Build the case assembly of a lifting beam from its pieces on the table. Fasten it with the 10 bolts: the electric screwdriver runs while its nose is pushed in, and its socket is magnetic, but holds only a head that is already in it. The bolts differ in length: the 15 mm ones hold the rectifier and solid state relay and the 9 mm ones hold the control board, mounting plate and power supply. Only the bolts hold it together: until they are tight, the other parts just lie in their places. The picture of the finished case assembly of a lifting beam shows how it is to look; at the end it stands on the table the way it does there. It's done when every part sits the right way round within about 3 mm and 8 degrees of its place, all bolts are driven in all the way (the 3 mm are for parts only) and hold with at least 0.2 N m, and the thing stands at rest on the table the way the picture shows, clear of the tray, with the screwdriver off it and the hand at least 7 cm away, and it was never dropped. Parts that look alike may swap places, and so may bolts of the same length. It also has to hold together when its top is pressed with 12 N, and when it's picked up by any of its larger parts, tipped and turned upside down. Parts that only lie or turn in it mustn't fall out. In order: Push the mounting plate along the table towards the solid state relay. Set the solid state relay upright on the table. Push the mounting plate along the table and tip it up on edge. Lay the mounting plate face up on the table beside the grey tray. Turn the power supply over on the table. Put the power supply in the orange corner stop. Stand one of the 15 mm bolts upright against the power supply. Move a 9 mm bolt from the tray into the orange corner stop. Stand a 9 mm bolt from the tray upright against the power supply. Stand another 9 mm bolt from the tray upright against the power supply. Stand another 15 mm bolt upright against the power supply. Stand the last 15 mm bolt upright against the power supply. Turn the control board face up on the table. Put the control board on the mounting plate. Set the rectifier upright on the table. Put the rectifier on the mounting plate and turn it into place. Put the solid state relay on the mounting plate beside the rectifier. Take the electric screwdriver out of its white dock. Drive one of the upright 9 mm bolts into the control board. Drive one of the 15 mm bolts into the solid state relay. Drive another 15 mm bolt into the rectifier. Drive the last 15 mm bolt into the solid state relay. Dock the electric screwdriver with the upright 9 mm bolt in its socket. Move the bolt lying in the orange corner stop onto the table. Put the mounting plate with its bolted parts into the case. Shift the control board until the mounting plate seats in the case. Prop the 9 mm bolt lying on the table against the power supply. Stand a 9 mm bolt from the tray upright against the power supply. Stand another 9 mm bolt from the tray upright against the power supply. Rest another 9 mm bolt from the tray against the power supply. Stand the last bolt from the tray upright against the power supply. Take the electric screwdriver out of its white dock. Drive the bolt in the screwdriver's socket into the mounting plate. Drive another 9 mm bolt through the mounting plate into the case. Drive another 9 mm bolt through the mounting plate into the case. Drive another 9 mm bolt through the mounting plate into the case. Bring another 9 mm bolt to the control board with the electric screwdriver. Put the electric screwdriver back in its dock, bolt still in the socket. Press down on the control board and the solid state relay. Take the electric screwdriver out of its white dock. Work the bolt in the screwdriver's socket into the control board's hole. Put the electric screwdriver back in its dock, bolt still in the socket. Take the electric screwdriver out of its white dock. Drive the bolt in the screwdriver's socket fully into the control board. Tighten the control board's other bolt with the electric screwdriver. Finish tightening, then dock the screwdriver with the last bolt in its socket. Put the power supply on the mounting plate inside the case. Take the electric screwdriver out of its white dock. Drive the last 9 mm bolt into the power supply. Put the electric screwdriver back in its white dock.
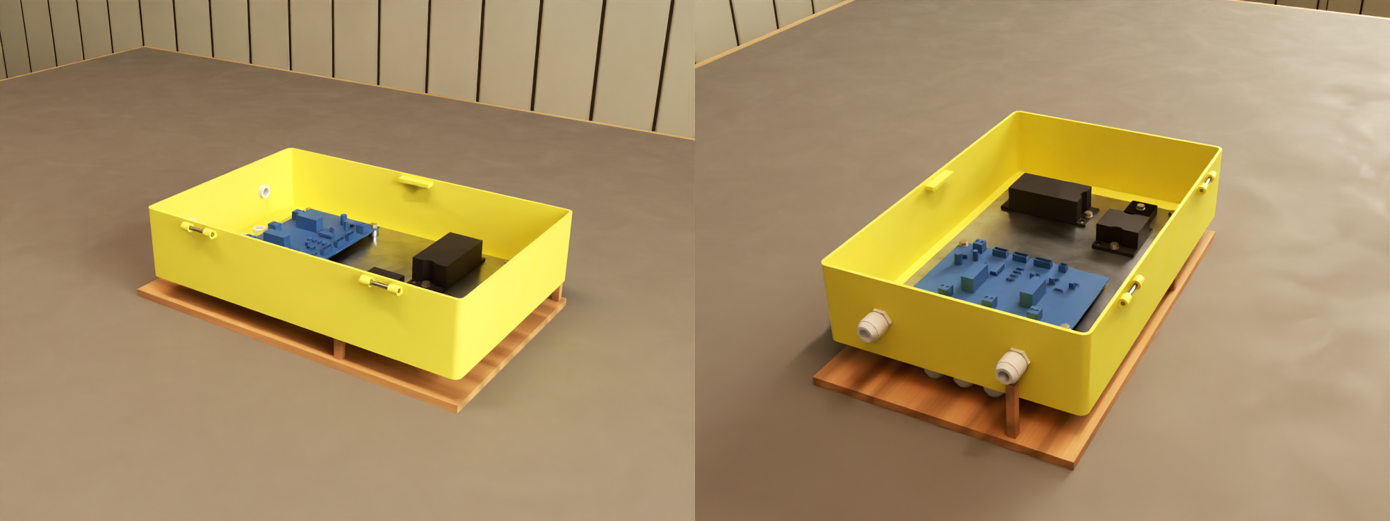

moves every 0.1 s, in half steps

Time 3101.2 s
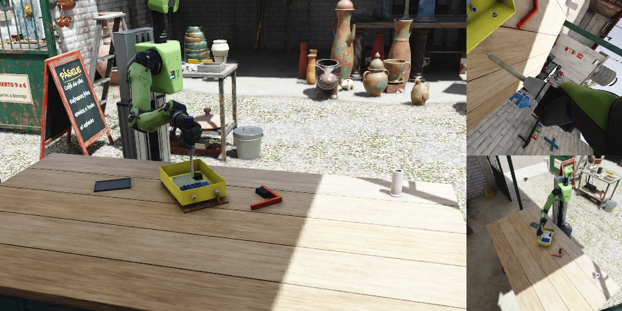C521 R452635635474514405596514476000t537565602i520534572m505534571r491530567e396645738

R450536526503502501500
R469548519503498501500
R489554510503494501500
R502546504502494499500
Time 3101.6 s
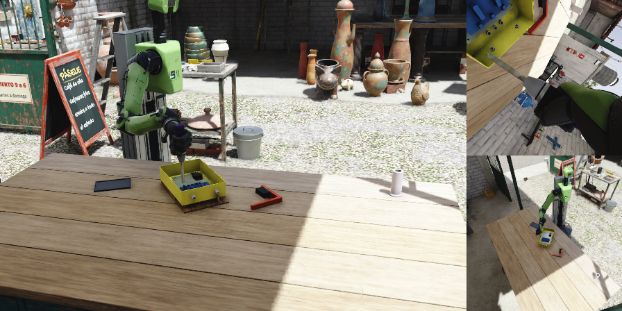C521 R445644639474514404596515476000t537565602i520535572m505534571r491530567e385648740

R506538504502494499500t498508495
R504528505
R504522505502496499500
R504516505
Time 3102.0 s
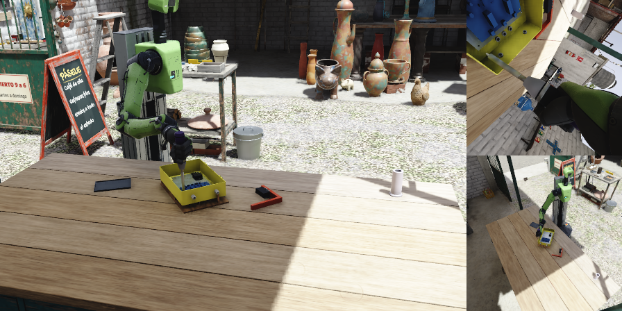C521 R445651638477514404597515479000t537565602i520534572m505534571r491530567e384650741

Ri502511482
R503504505
hold
hold
hold
Rt497508495
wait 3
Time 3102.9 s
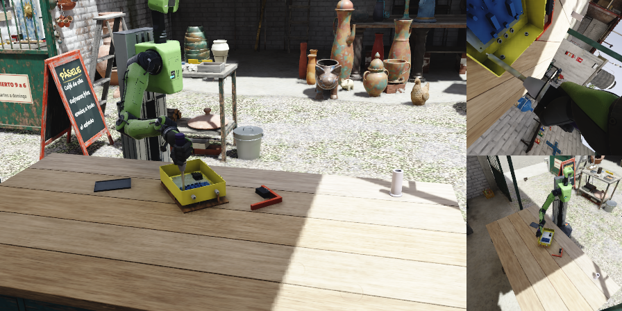C521 R445652638478514404597515480000t537565602i520534572m505534571r491530567e384651741

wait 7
Rt496508496
hold
Ri501511483
hold
hold
hold
hold
Ri502511483
Rt497508494
hold
hold
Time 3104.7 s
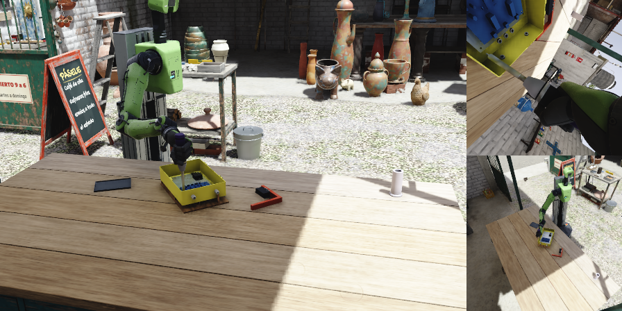C521 R445652638478514404597515480000t536566601i519535572m505534571r491530567e384651741

hold
hold
hold
Ri503511483
hold
hold
Rt498507496
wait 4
Rt497507496
hold
R504502505
R506506508502498499500
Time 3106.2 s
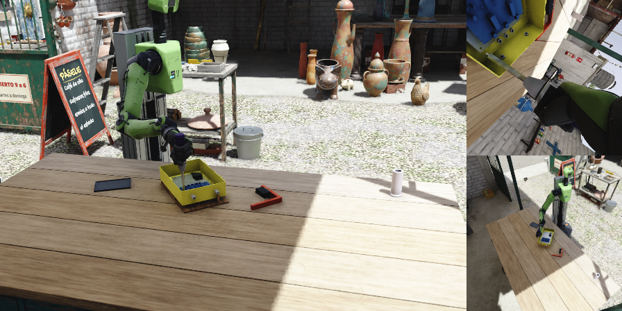C521 R445652638478514404597515480000t537565602i520534572m505534571r491530567e384651742

R506508508
R503510507
R502508504501498502500
R502510504i502511482
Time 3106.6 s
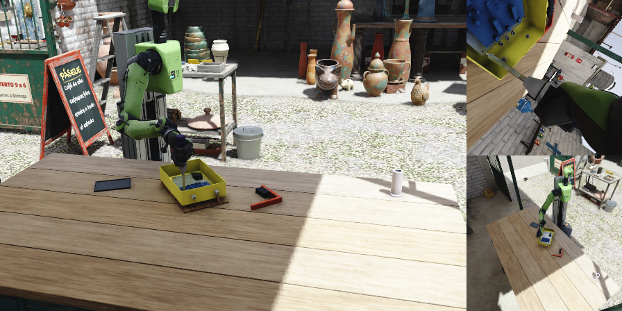C521 R446654639479514403597515481000t537565602i520534572m505534571r491530567e384651742

R503510505502498499500
R503508505
R502504504
R502502504
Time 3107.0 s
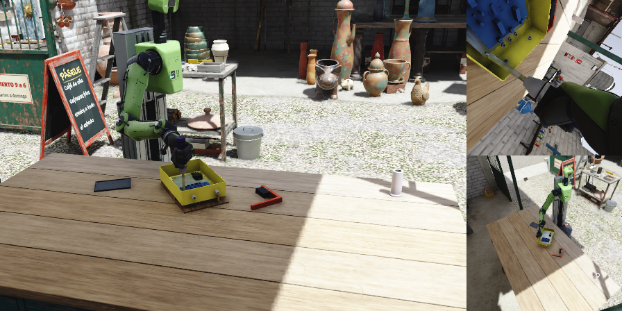C521 R446655639480514403597515482000t537565602i520534572m505534571r491530567e383652742

hold
hold
Rt497506497m500509485
hold
hold
hold
Rt497507496
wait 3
R503502505
hold
R503504505502498499500i502511483
R502504504
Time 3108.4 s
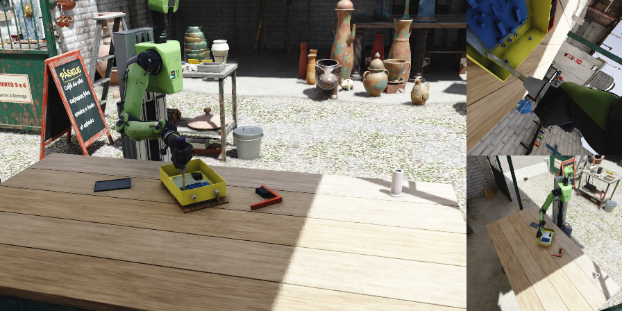C521 R446656639480514403597515482000t537565602i520534572m506534571r491530567e383652742

R502504504
hold
R503504505
hold
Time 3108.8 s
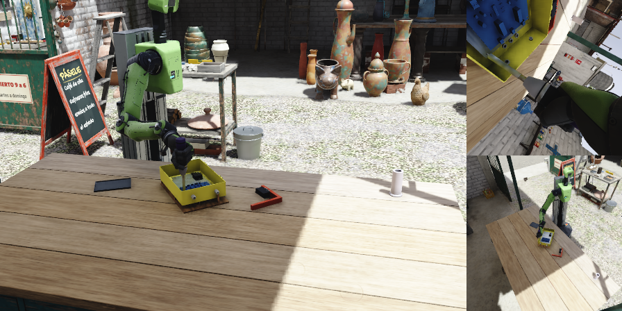C521 R446656639480514403597515482000t537565602i520534572m506534571r491530567e383652743

R502504504t497507495
R502504504
hold
hold
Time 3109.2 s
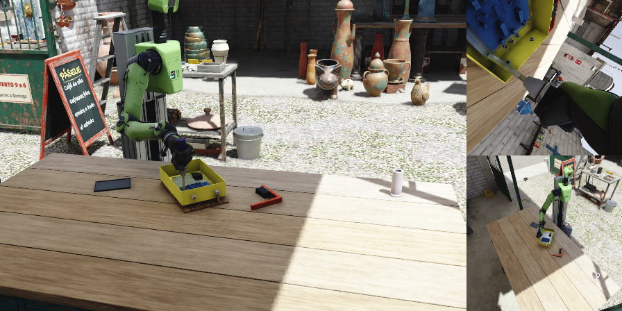C521 R446657639480515403597515482000t537566601i520534572m506534571r491530567e384652743

hold
hold
R503500505
Rt497506497
hold
hold
Rm500508484
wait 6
R502502504
R499504503
R499506503
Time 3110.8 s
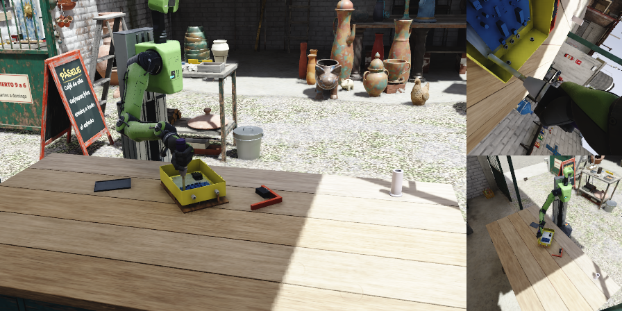C521 R446657639480515403597514483000t537565602i520534572m506534571r491530567e384652743

R498506501
R500506500
R499508498501498502500
hold
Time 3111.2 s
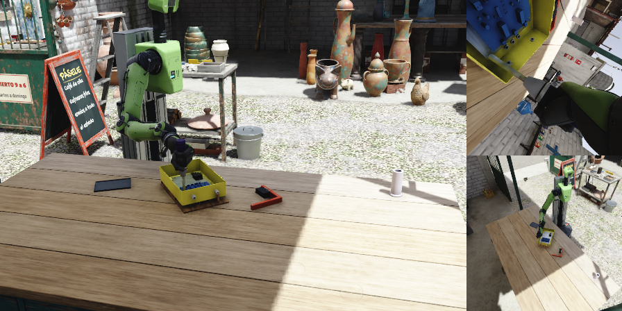C521 R446658639481515403597514483000t537565602i519534572m505534571r491530567e384652743

hold
hold
hold
R499506498
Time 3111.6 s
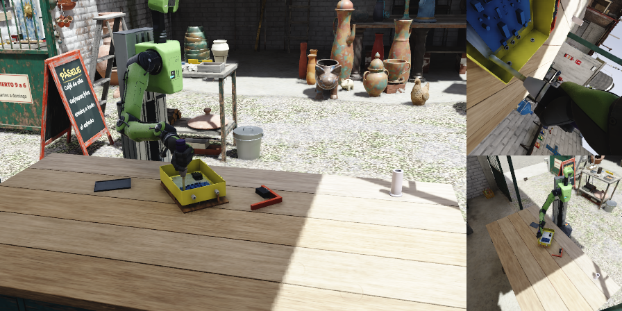C521 R446658639481515403597514483000t537565602i519534572m505534571r491530567e384652743

hold
R498506496
R497506495
hold
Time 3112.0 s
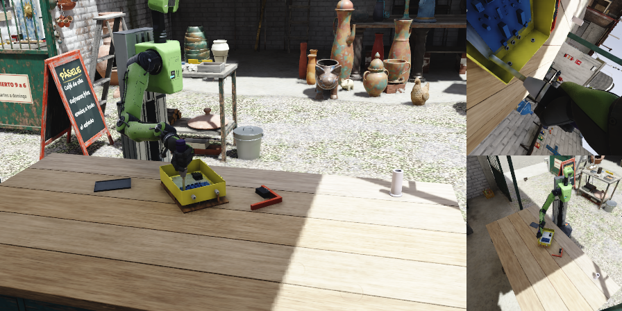C521 R446658639481515403597514483000t537565602i519534572m505534571r491530567e384652743

hold
hold
hold
hold
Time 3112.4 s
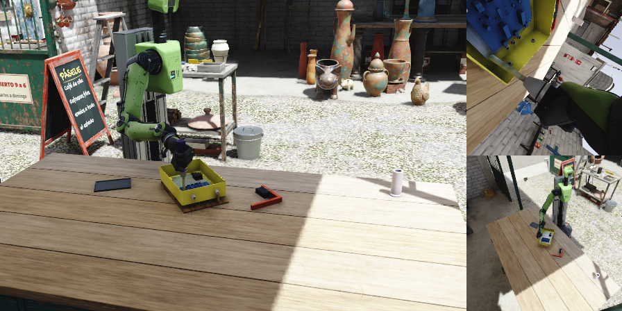C521 R446658639481515403597514483000t537565602i519534572m505534571r491530567e384652743

hold
hold
R496506497
Rr500511484
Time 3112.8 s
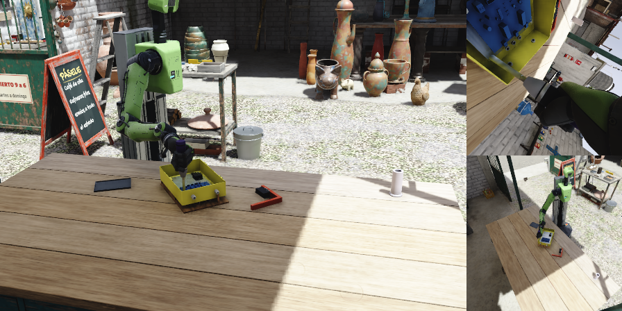C521 R446658639481515403597514483000t537565602i519534572m505534571r491530567e384652743

hold
R497504495
hold
hold
